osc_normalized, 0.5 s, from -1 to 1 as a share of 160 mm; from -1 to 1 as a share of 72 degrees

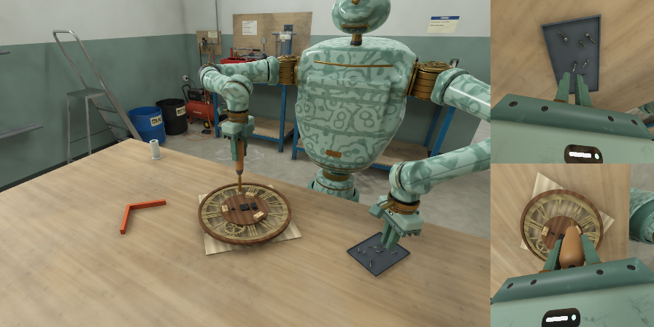R 461 -244 193, 0 0 -100, -100 10 0, 35. L 463 234 43, 1 0 -100, -78 -63 0, 12. Base. Camera 1099 160 578, -75 -45 -49, -51 86 -1

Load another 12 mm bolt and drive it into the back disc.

[0.002, -0.001, -0.043, 0.000, 0.000, 0.000, 0.56, 0.000, 0.000, 0.000, 0.000, 0.000, 0.000, 0.79, 0.000, 0.000, 0.000]
